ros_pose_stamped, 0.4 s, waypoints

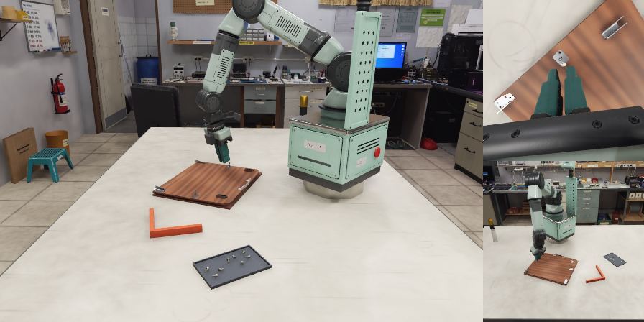R 349 172 58, -2 -27 -96, -100 9 0, 10. Camera -596 1012 487, 67 -66 -33, -70 -72 1
pose: {position: {x: 0.3489, y: 0.1724, z: 0.0578}, orientation: {x: 0.670, y: -0.730, z: 0.094, w: 0.102}}
gripper: {position: 0.0105}

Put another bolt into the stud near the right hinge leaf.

pose: {position: {x: 0.3496, y: 0.1744, z: 0.0621}, orientation: {x: 0.670, y: -0.730, z: 0.094, w: 0.102}}
